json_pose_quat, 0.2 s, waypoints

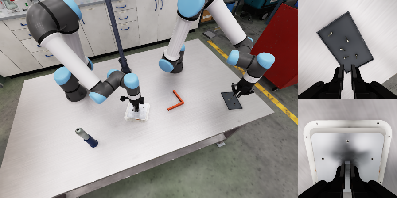R 380 -14 42, 1 0 -100, -88 48 -1, 7. L 542 634 100, 1 0 -100, 73 69 1, 13. Camera 871 -69 829, -56 16 -81, 33 94 -4
{"right": {"position": [0.380, -0.014, 0.042], "rotation": [0.003, -0.512, 0.859, -0.002], "gripper": 0.007}, "left": {"position": [0.542, 0.634, 0.100], "rotation": [0.004, 0.395, 0.919, 0.002], "gripper": 0.013}}

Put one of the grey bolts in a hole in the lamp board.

{"right": {"gripper": 0.000}, "left": {"position": [0.543, 0.634, 0.096], "rotation": [0.005, 0.330, 0.944, 0.014]}}
